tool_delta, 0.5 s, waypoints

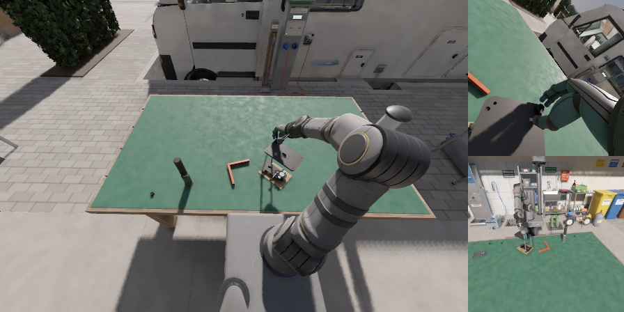R 211 577 500, -2 100 0, -23 -1 97, 28, tips 12 19 104, 20 60 105, 5 60 106. Base. Head 1 55. Camera 785, 0 82 58, 100 0 0

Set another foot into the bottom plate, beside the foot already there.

R494498469500501500501t500500500i500500500m500500500
